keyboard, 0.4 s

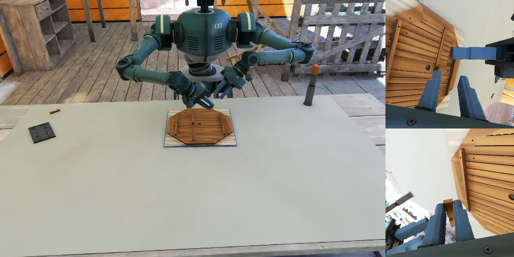R 66 647 1157, 68 69 24, -71 71 -4, 13. L 111 614 1204, -66 67 -33, -71 -71 -3, 26. Base. Camera 793, -1 55 83, 100 1 0

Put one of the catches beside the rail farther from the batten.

R> x13 L> a5 f6 s2
